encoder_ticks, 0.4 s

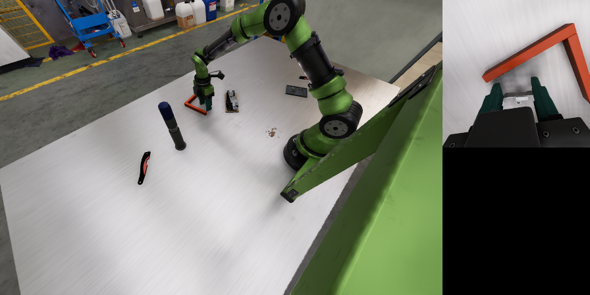R joints -7 47 6 82 -22 60 -84, 496 101 21, 0 0 -100, 99 -11 0, 47. Camera 29 451 532, 38 -38 -84, -70 -71 0
1964,2580,2119,2976,1800,2733,1088,47

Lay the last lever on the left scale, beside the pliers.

1985,2461,2078,3129,1853,2697,1230,37
